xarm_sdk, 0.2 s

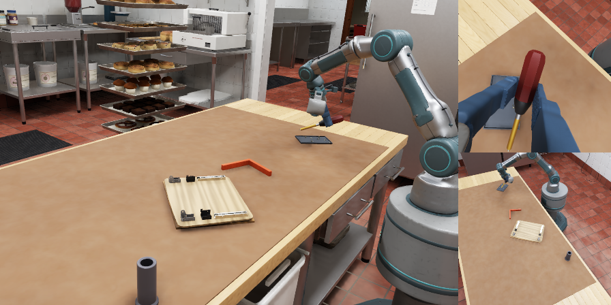R 538 -256 108, -35 -28 -89, -53 85 -6, 30. Base. Camera -102 1409 609, 53 -77 -36, -81 -59 7
arm.set_servo_cartesian([537.6, -255.8, 108.0, -176.2, -26.4, -149.7])
arm.set_gripper_position(287)
base.move(0.0, 0.0, 0.0)

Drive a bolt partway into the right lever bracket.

arm.set_servo_cartesian([551.8, -214.8, 121.0, -172.7, -31.6, -142.9])
arm.set_gripper_position(3)
